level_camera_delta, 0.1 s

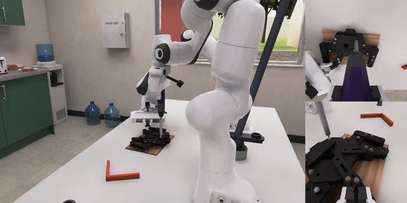R -32 480 1257, 0 36 -93, -100 0 0, 5. L 38 277 1117, -2 100 1, -34 0 -94, 34. Camera 545, 0 26 96, 100 1 0

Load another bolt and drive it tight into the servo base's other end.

R500500500500500500503 L500501501500500500490
